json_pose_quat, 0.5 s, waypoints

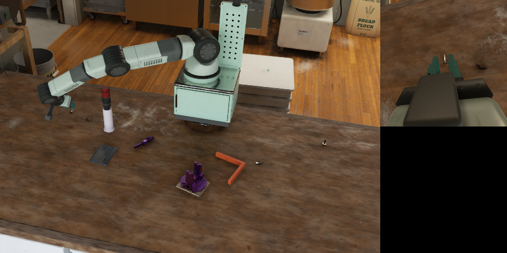R 120 -618 52, -70 1 -72, 1 100 0, 26. Camera 1693 292 1228, -79 -17 -59, -23 97 3
{"arm": {"position": [0.120, -0.618, 0.052], "rotation": [0.376, -0.002, -0.927, -0.002], "gripper": 0.026}}

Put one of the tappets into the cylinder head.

{"arm": {"position": [0.120, -0.618, 0.041], "rotation": [0.379, -0.003, -0.925, -0.001]}}
